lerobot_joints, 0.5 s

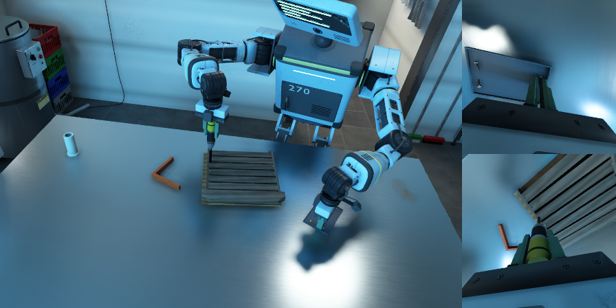R joints 124 51 -90 98 94 -94 47, 529 -287 195, 0 0 -100, 0 100 0, 32. L joints 95 21 -69 63 66 -90 -67, 628 183 19, 0 -1 -100, 97 -25 1, 6. Torso joints 384. Base. Camera 1493 109 937, -74 -24 -63, -36 93 7
{"right_j1.pos": 124.3, "right_j2.pos": 50.8, "right_j3.pos": -89.6, "right_j4.pos": 98.0, "right_j5.pos": 94.2, "right_j6.pos": -94.4, "right_j7.pos": 47.1, "right_grip.pos": 29, "left_j1.pos": 95.4, "left_j2.pos": 21.5, "left_j3.pos": -69.2, "left_j4.pos": 62.8, "left_j5.pos": 65.6, "left_j6.pos": -89.9, "left_j7.pos": -67.4, "left_grip.pos": 6, "t1.pos": 383.9, "forward.pos": 0.0, "left.pos": 0.0, "turn_left.pos": 0.0}

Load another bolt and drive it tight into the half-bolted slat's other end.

{"right_j1.pos": 123.9, "right_j2.pos": 50.8, "right_j3.pos": -89.6, "right_j4.pos": 97.9, "right_j5.pos": 93.9, "right_j6.pos": -94.3, "right_j7.pos": 47.0, "right_grip.pos": 13, "left_j1.pos": 95.1, "left_j2.pos": 21.2, "left_j3.pos": -69.4, "left_j4.pos": 62.1, "left_j5.pos": 65.3, "left_j6.pos": -89.6, "left_j7.pos": -67.7, "left_grip.pos": 3, "t1.pos": 383.9, "forward.pos": 0.1, "left.pos": -0.2, "turn_left.pos": 0.0}
